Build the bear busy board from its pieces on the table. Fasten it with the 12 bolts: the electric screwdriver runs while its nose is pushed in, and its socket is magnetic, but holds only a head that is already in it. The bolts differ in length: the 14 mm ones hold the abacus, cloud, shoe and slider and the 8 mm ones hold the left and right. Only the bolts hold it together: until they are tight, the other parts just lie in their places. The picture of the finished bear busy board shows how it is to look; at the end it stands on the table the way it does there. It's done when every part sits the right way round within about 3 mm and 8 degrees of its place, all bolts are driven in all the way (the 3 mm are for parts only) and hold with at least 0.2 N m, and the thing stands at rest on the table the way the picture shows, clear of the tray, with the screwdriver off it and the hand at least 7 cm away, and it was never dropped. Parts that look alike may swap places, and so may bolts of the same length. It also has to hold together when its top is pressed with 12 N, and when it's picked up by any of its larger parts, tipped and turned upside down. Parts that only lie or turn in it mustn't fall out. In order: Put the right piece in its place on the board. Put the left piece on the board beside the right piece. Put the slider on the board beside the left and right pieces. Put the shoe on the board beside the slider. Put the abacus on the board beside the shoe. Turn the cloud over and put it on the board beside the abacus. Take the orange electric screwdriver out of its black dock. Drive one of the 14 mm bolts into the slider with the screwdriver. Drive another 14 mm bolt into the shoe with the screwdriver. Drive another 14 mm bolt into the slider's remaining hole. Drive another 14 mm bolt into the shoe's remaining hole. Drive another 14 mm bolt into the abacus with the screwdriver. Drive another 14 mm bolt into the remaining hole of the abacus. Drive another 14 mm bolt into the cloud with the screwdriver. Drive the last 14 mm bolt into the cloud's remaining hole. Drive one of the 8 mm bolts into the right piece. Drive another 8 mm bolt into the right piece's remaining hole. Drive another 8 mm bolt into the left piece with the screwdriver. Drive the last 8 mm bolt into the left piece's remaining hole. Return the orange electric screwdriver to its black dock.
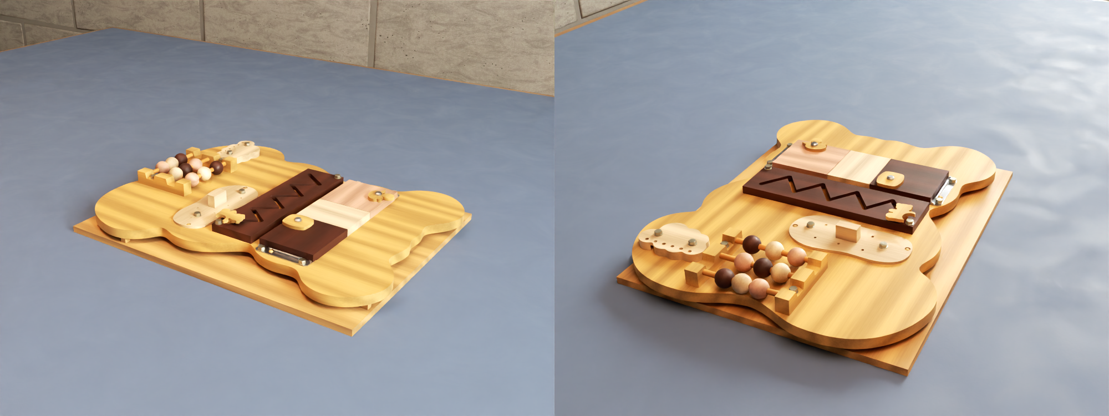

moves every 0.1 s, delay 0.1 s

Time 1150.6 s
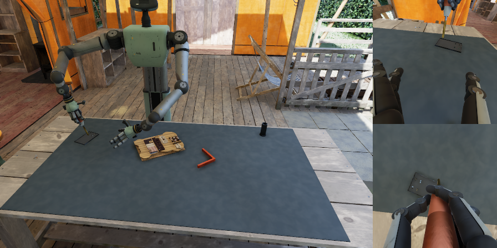C531 R318701607520598500500500400025t500486643i523492643m500528648r477499645e290603675 L382722585410542509510500600126t500576645i523398630m500426647r477398629e492651627

R494503541507524515500
R495506534504521513500
R496507526503516510500
R499508518502511507500
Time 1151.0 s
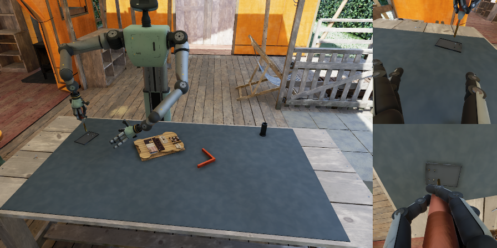C531 R315703622501600504468504405025t500486643i523492643m500528648r477499645e289602681 L382722585410542509510500600126t500576645i523398630m500426647r477398629e492651627

R501508511501507504500
R502506506
R501503503500500501500
hold
